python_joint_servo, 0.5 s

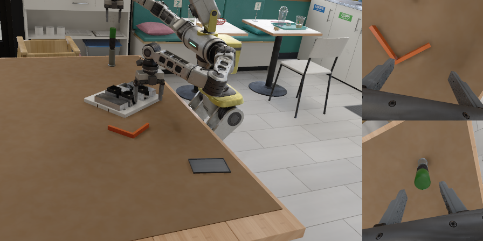R joints 139 76 -116 63 -91 114 -96, 364 -598 283, 0 -1 -100, -98 17 0, 60. L joints 81 57 -69 108 -90 104 -40, 420 260 153, 0 0 -100, -100 -1 0, 100. Torso joints 317. Base. Camera 946 1704 818, -39 -81 -44, -92 38 11
right.servo_j([2.420, 1.324, -2.016, 1.100, -1.588, 1.995, -1.672])
right.gripper.move(0.060)
left.servo_j([1.415, 0.998, -1.204, 1.892, -1.577, 1.817, -0.691])
left.gripper.move(0.100)
torso.move(0.317)
base.move(0.000, 0.000, 0.000)

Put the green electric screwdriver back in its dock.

finish()
